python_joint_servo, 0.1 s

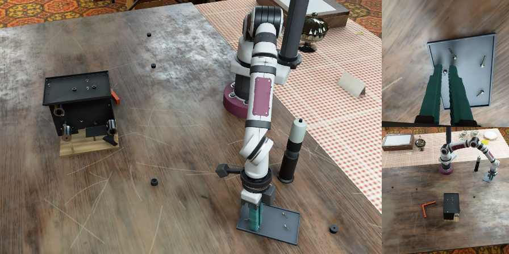R joints -17 57 76 -3 51 -86, 475 180 21, 2 13 -99, -99 12 0, 10. Camera 1024 250 795, -68 -31 -66, -42 91 1
arm.servo_j([-0.304, 0.989, 1.329, -0.056, 0.897, -1.509])
arm.gripper.move(0.010)

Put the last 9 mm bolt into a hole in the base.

arm.servo_j([-0.304, 0.994, 1.331, -0.052, 0.889, -1.507])
